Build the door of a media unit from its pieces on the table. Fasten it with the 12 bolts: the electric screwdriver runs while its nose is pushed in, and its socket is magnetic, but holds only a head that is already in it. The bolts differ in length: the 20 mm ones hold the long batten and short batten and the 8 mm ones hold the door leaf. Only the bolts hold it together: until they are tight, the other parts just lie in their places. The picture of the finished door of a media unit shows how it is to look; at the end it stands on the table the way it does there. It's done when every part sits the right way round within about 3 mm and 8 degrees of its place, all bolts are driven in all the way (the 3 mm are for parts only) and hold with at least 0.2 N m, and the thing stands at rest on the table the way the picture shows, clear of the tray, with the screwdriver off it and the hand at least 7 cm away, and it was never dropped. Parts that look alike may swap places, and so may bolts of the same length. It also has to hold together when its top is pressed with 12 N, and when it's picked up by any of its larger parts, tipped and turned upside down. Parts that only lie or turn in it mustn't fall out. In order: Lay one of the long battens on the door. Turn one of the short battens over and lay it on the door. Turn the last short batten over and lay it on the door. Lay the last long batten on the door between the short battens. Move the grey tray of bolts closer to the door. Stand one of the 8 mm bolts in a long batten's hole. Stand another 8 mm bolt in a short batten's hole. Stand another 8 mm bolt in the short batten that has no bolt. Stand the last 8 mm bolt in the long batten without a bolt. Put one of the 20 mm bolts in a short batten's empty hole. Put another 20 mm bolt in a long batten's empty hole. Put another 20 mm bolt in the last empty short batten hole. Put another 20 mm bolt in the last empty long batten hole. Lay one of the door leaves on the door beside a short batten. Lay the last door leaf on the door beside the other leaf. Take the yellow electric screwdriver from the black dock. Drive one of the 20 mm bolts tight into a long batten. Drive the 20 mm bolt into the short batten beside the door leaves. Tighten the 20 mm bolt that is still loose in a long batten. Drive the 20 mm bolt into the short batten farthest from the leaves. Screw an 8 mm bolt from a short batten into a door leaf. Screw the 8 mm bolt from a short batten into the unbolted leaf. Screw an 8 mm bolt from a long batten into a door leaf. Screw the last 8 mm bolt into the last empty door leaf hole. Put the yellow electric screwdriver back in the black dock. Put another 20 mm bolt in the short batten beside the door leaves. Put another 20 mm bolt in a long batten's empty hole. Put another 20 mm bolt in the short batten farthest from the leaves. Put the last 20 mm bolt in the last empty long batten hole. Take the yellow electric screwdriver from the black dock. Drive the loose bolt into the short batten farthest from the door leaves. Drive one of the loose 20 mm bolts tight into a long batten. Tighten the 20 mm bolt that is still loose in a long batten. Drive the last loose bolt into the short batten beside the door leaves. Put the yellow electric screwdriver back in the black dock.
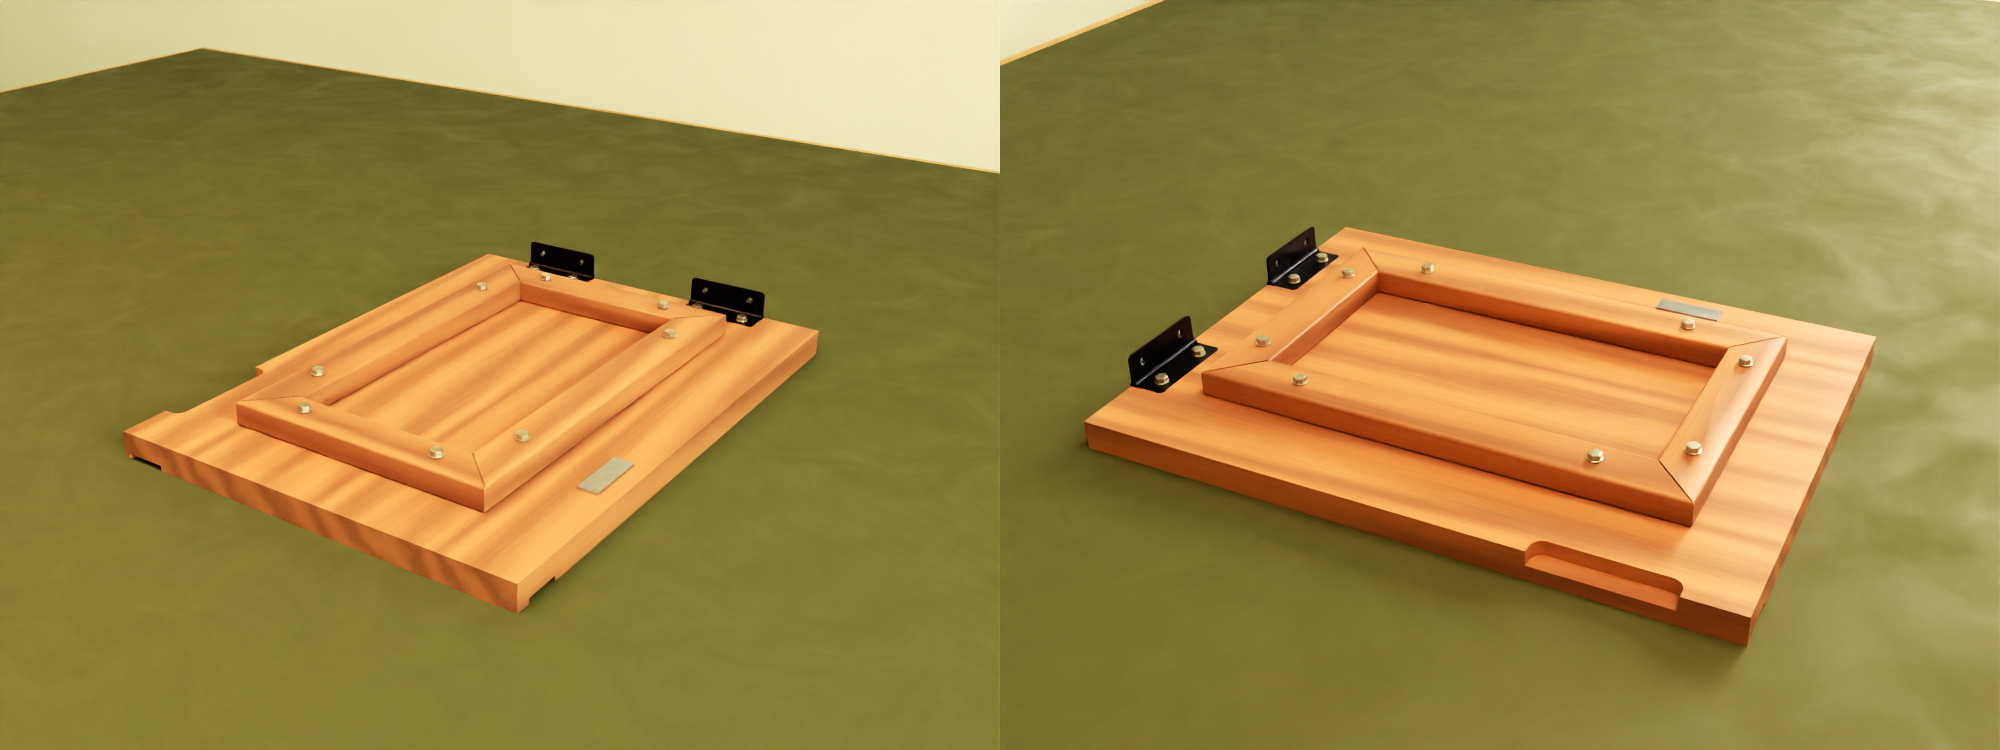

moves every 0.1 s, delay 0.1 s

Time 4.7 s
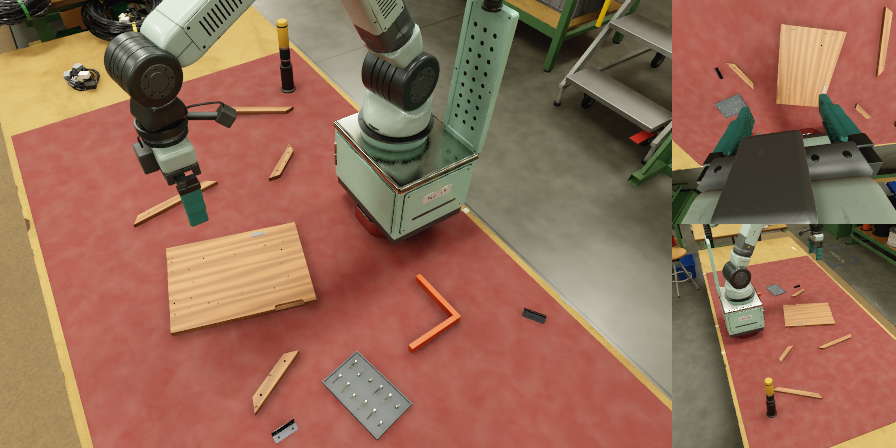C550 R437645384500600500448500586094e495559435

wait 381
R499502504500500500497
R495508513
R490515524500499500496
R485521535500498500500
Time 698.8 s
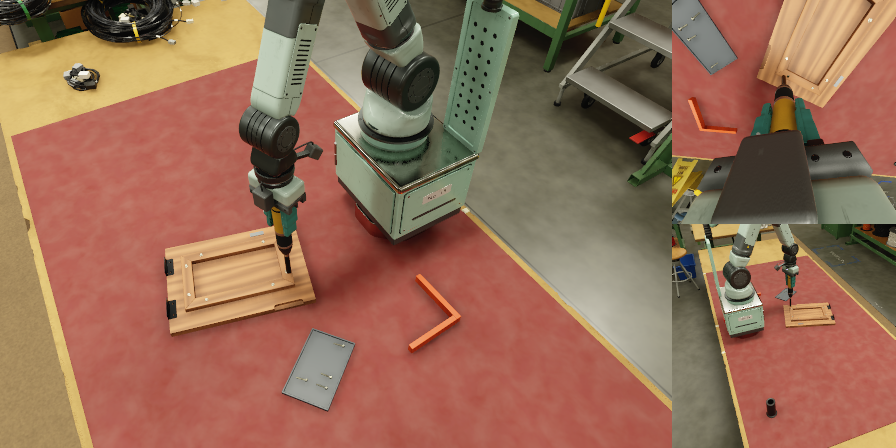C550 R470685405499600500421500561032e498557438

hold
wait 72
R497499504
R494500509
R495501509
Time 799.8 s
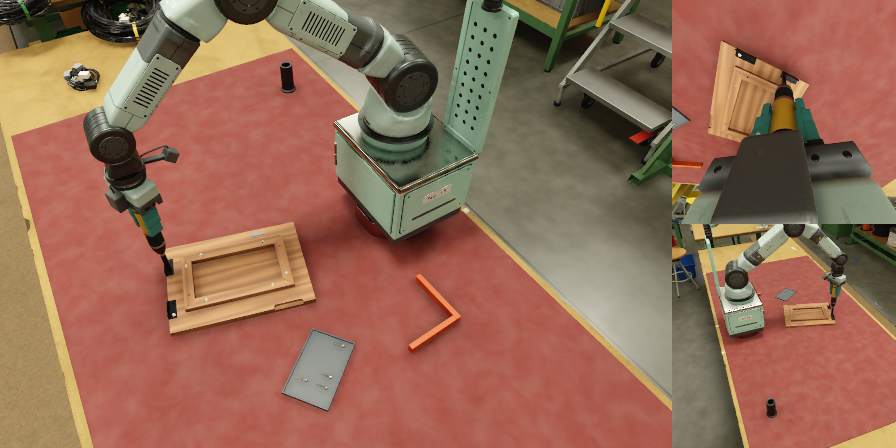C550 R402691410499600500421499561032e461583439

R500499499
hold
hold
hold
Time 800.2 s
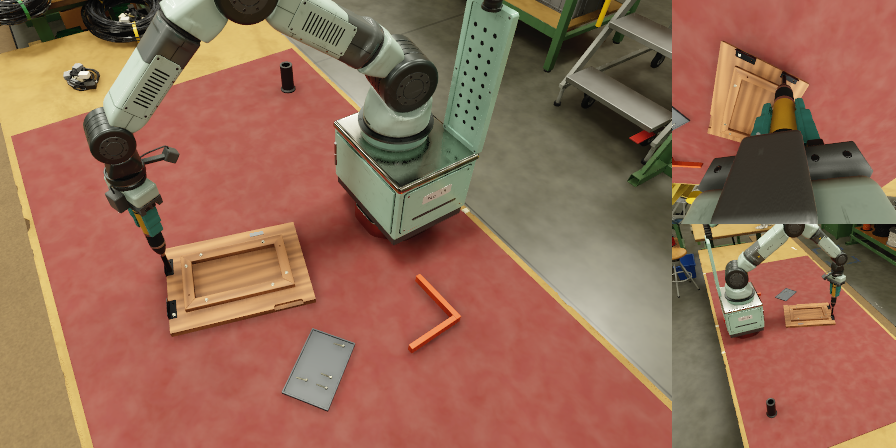C550 R402691410499600500421499561032e461583439

R501500501
R502500502
R502501502
R501501501
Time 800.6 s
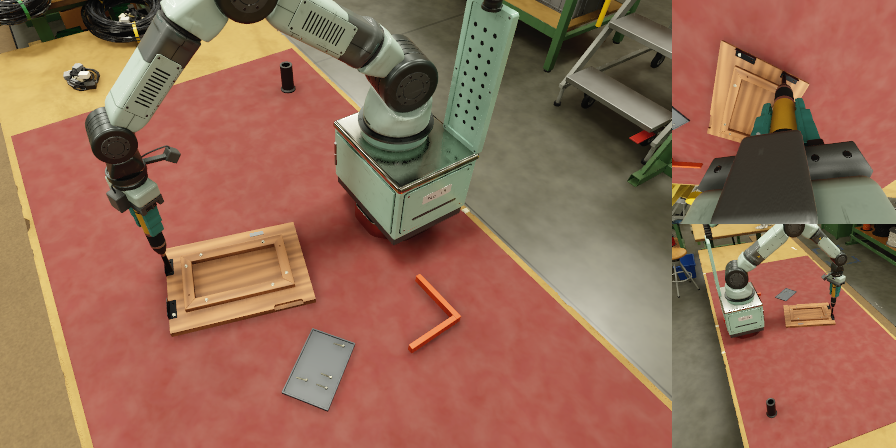C550 R403692411498600500421499562032e461583440

R501501500
R501501500
R501501501
hold
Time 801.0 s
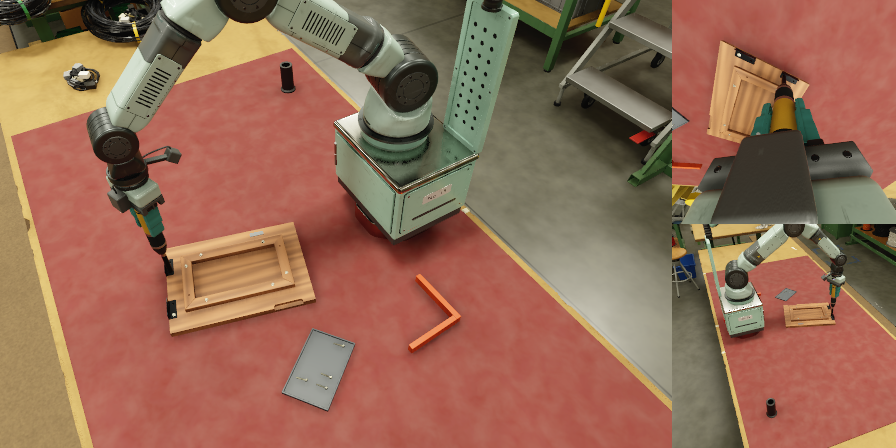C550 R403692411498600499421499561032e461583440

hold
R501501500
hold
hold
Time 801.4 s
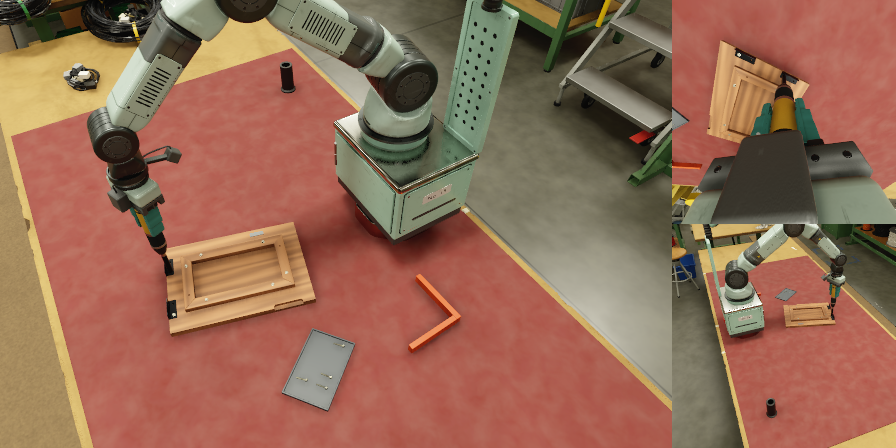C550 R403692411498600499421499561032e461583440

hold
hold
hold
hold
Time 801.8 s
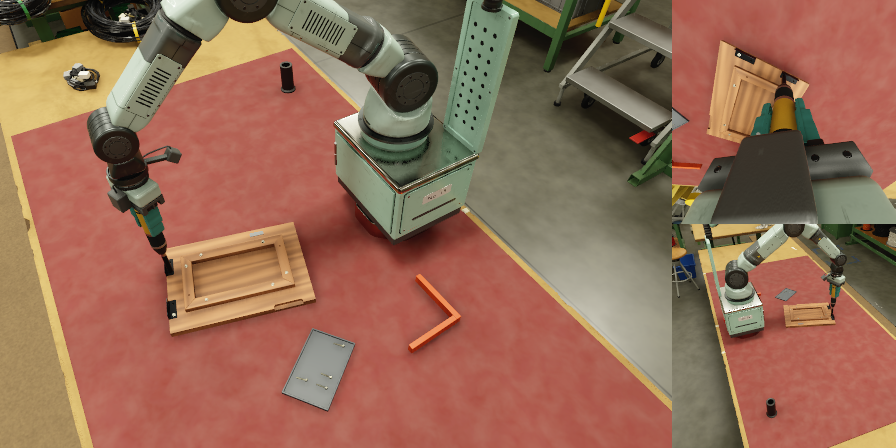C550 R403692411498600499421499561032e461583440

hold
hold
hold
hold
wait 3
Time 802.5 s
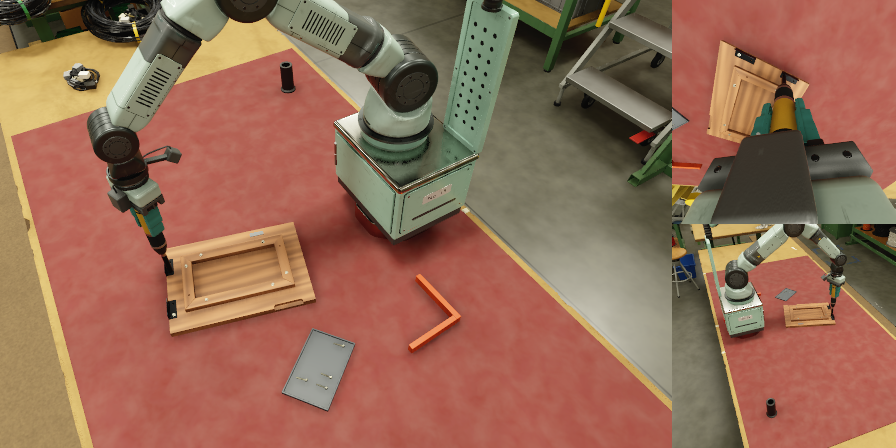C550 R403692411498600499421499561032e461583440

hold
hold
hold
hold
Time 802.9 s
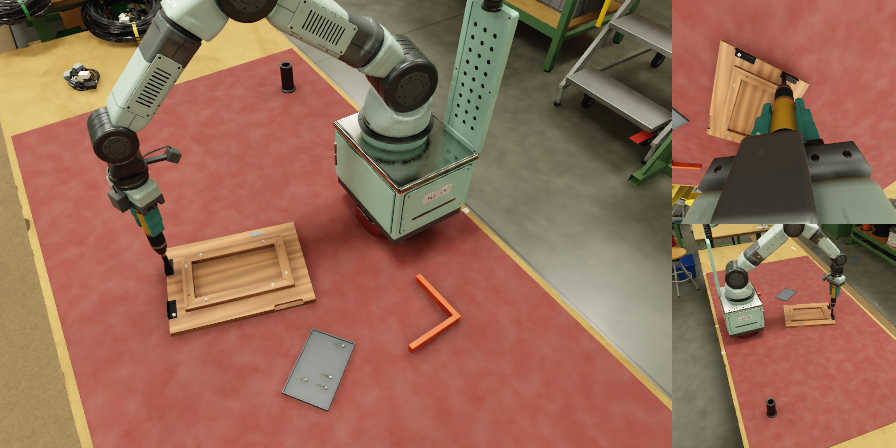C550 R403692411498600499421499561032e461583440

hold
hold
hold
hold
hold
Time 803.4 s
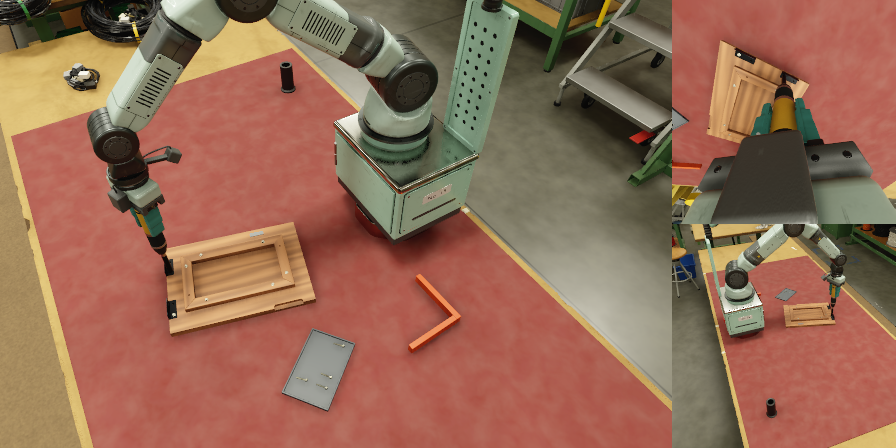C550 R403692411498600499421499561032e461583440

hold
hold
hold
hold
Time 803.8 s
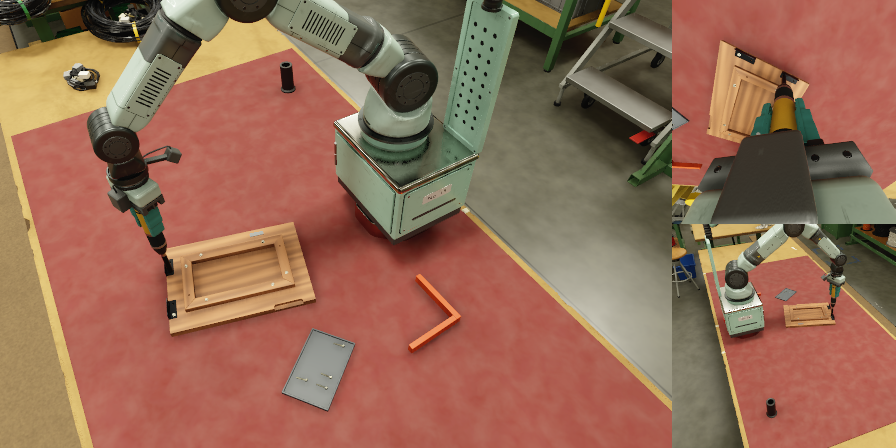C550 R403692411498600499421499561032e461583440

hold
hold
hold
hold
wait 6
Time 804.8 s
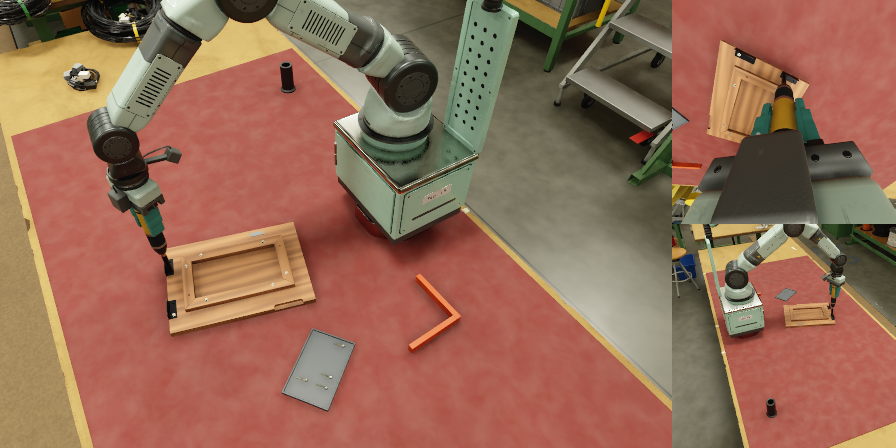C550 R403692411498600499421499561032e461583440

hold
hold
hold
hold
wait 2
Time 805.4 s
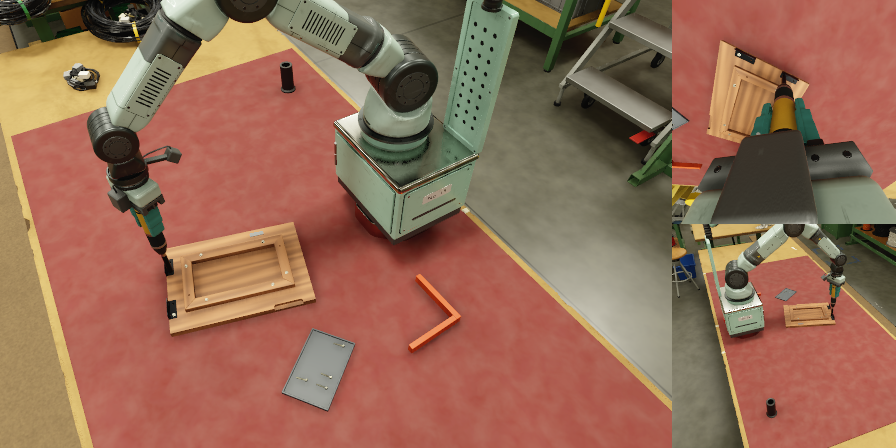C550 R403692411498600499421499561032e461583440

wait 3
R500502500
R500503499
R500503499
R500503499
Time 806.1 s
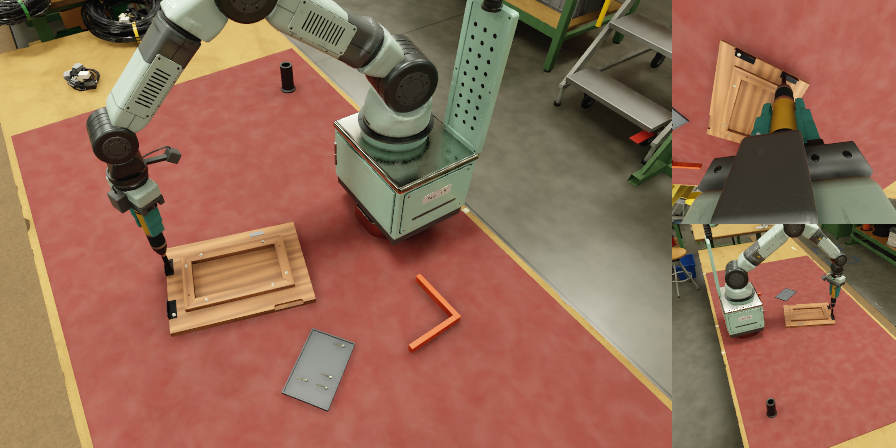C550 R402692411499600500421499561032e461583439

R500503500
hold
R500503500
hold
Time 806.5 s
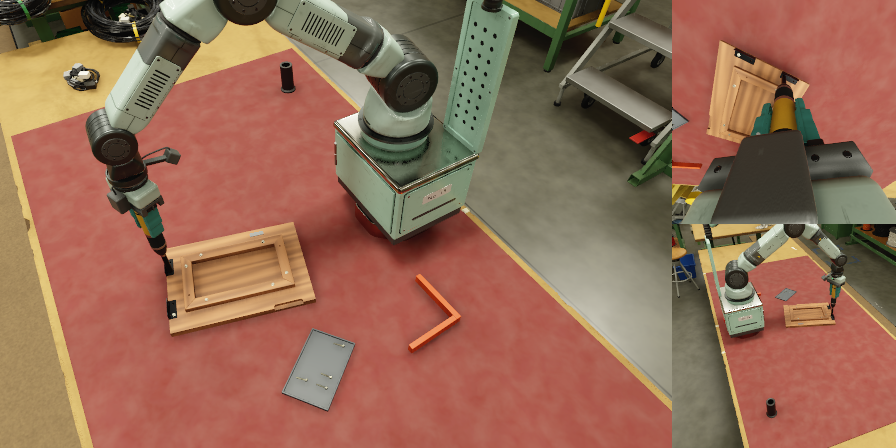C550 R402692411499600500421499561032e460584439

R501503500
hold
hold
R500503500
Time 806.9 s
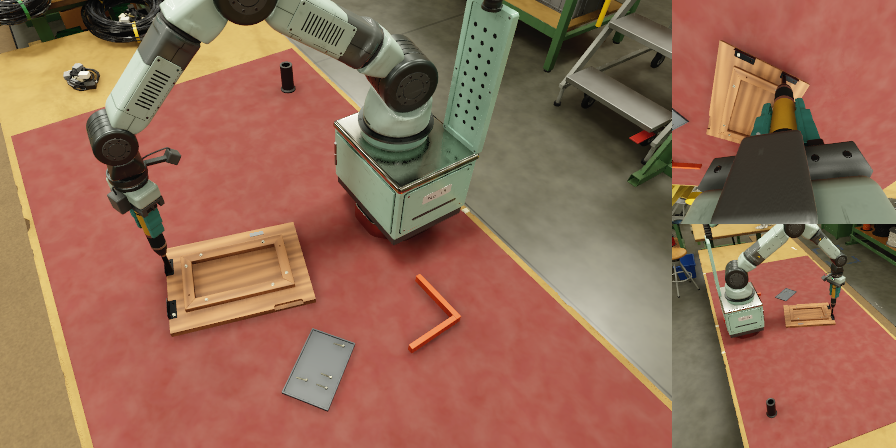C550 R402693411499600500421499561032e460583439

hold
hold
R501503500
R501504500
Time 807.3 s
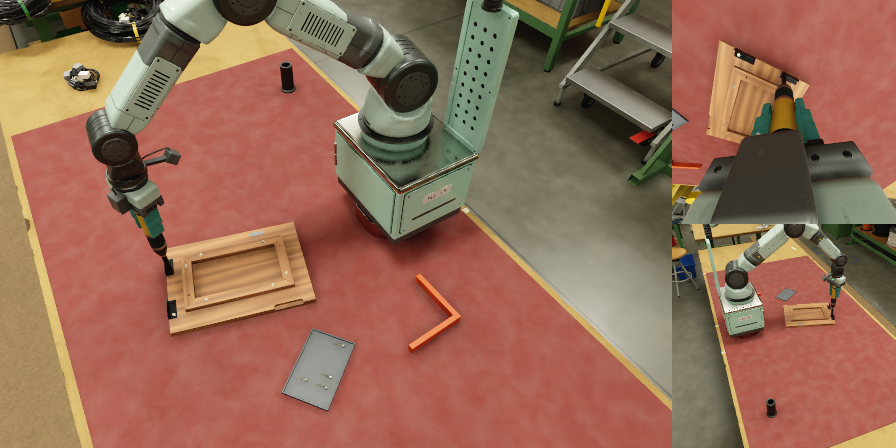C550 R402693411499600500421499561032e460584439

R500503500
hold
hold
hold
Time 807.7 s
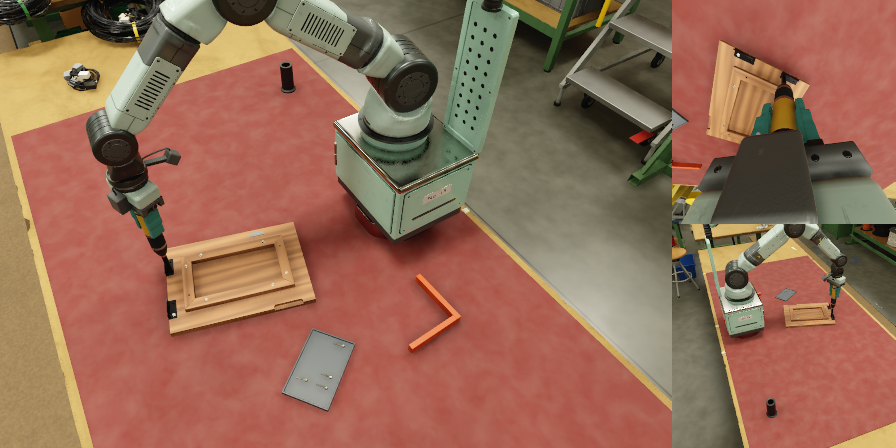C550 R402693411499600500421499561032e460584439

R501504500
R501503500
hold
hold
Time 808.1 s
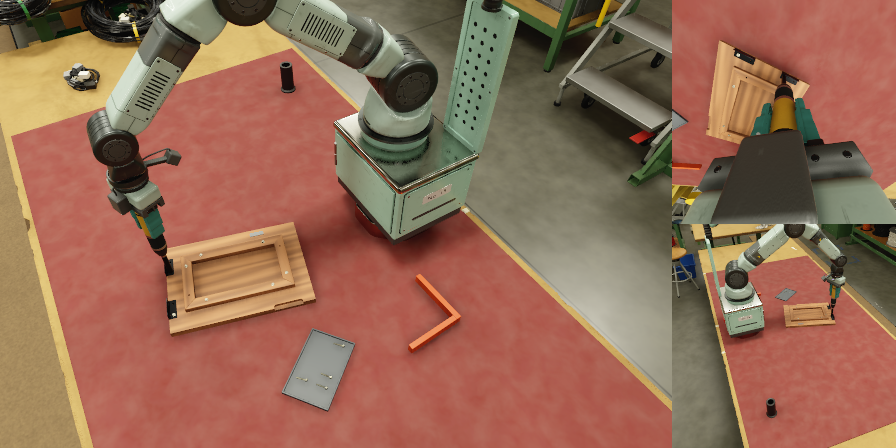C550 R402693411499600500421499561032e460584439

R500503500
hold
R500503500
hold
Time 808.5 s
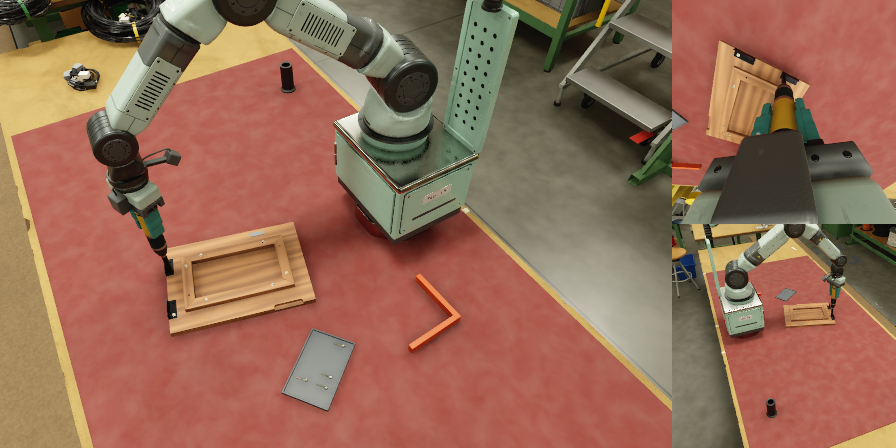C550 R402693411499600500421499561032e460584439

R501504500
hold
hold
hold
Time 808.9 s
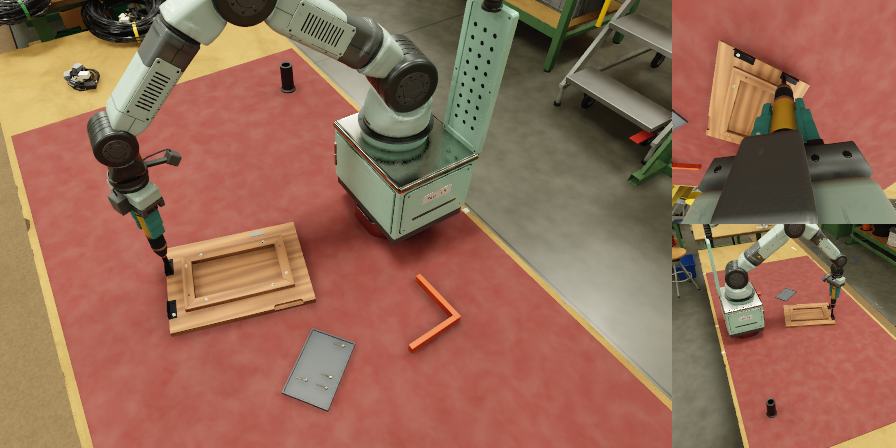C550 R402694411499600500421499561032e460584439

hold
hold
hold
hold
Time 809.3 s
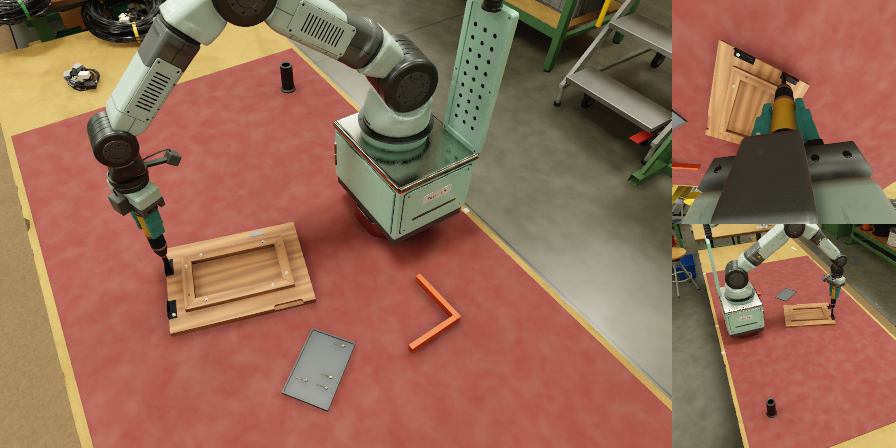C550 R402694411499600500420499560032e460584439

hold
hold
hold
hold
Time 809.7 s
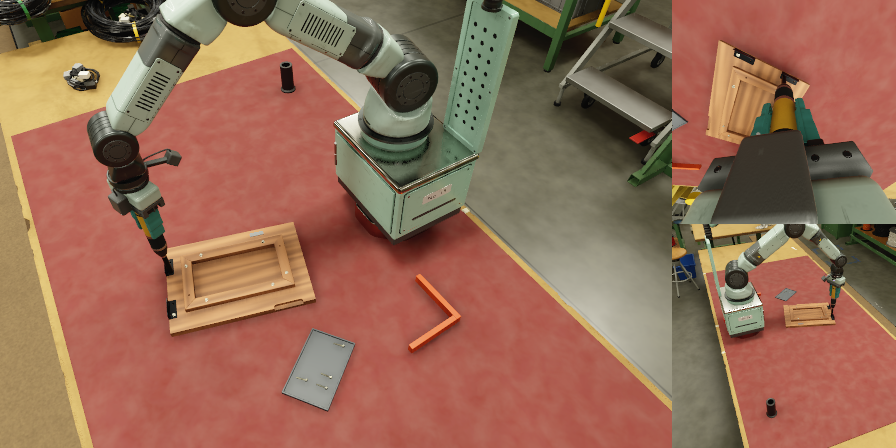C550 R402694411499600500421499561032e460584439

hold
hold
hold
hold
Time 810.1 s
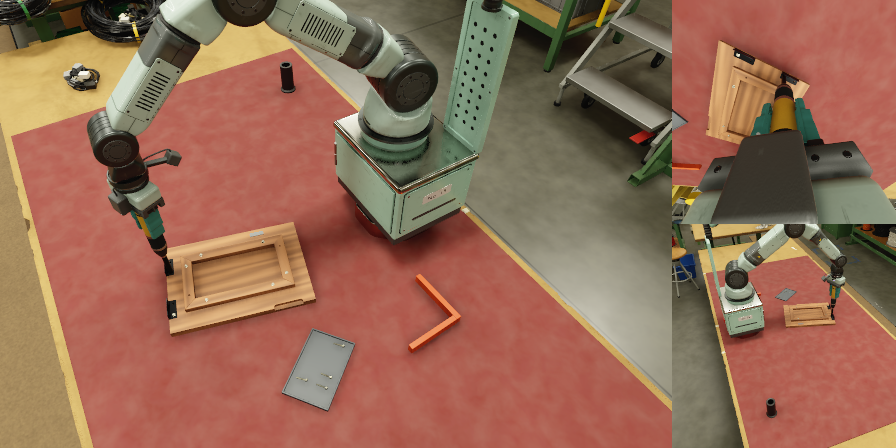C550 R402694411499600500421499561032e460584439

hold
hold
hold
hold
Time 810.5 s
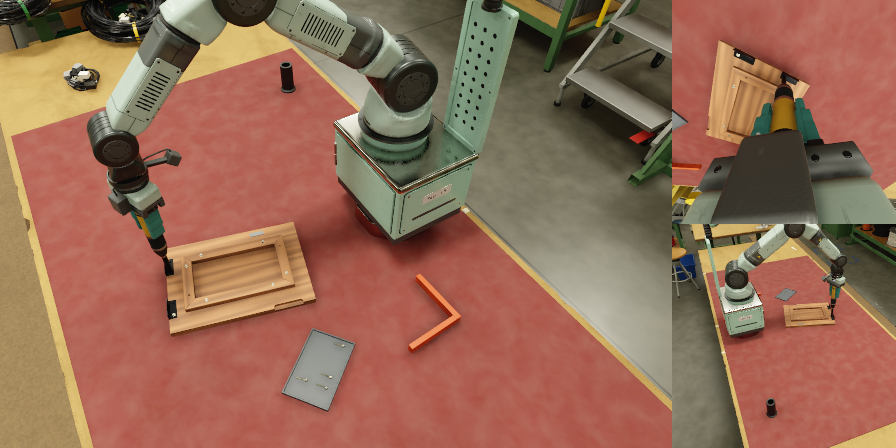C550 R402694411499600500421499561032e460584439

hold
hold
hold
hold
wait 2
